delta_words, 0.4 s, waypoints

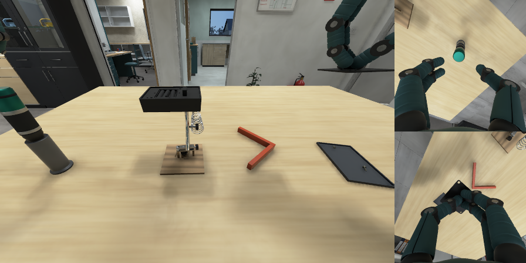R 230 22 215, 0 100 0, -65 0 76, 0, tips 0 -4 144, 12 9 145, -12 6 146. L -371 6 239, 3 100 -1, -86 2 -51, 59, tips 0 39 146, 12 -38 146, -12 -37 146. Base. Head 0 35. Camera 286, 0 57 82, 100 0 0

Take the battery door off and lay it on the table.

R right 35 down 1 near 5 tipaway 0 open 1t500502500i500500500m500496498 L right 0 tipaway 0 open 1t500501500i500500500m500500500 B500500500
